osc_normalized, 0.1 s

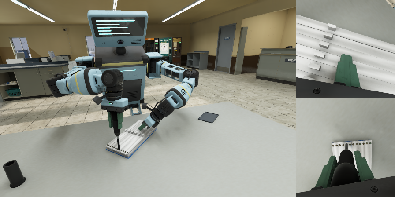R 585 -92 161, 8 -6 -99, -58 -81 0, 34. L 440 45 41, -44 -57 -69, -78 63 -2, 0. Base. Camera 1173 -84 474, -92 23 -32, 25 97 -4

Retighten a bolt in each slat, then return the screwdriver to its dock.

[0.000, 0.000, 0.000, 0.000, 0.000, 0.000, 1.00, 0.000, 0.000, 0.000, 0.000, 0.000, 0.000, 1.00, 0.000, 0.000, 0.000]
